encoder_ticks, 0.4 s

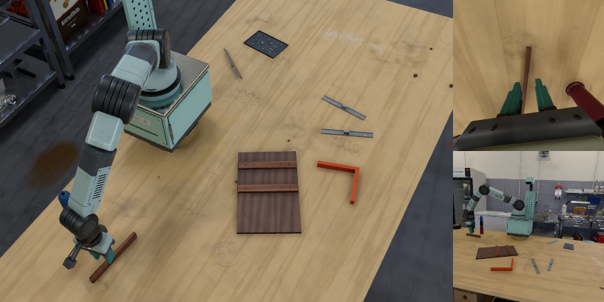R joints 61 63 -22 89 32 42 161, 128 -523 49, -2 11 -99, -98 -18 0, 30. Camera 917 -1001 1465, -37 53 -77, 86 51 -6
2742,2761,1798,3060,2407,2522,3883,30

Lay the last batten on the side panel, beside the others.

2665,2744,1742,3178,2599,2413,3909,30
